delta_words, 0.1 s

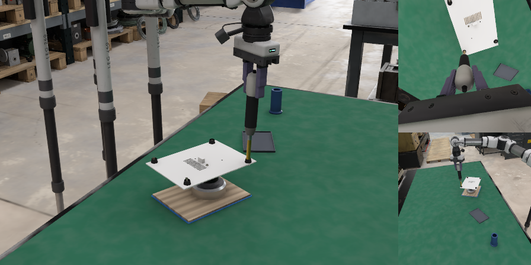R 124 386 1123, -2 100 -1, -53 0 85, 35. Base. Camera 670, 0 40 92, 100 1 0

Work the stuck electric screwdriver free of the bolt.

R right 1 up 1 tipright 1 close 10 B500500500
